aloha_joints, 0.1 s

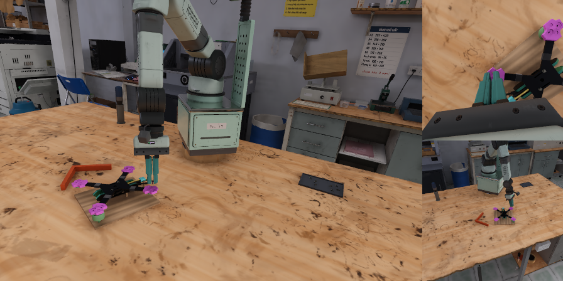R joints -42 45 11 125 136 1 8, 245 320 846, 2 25 -97, 100 -8 0, 6. Camera 286 953 1220, -29 -88 -37, -96 29 7
[-0.724, 0.791, 0.189, 2.176, 2.369, 0.024, 0.132, 0.06]

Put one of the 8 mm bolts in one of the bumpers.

[-0.732, 0.804, 0.190, 2.159, 2.371, 0.020, 0.136, 0.00]
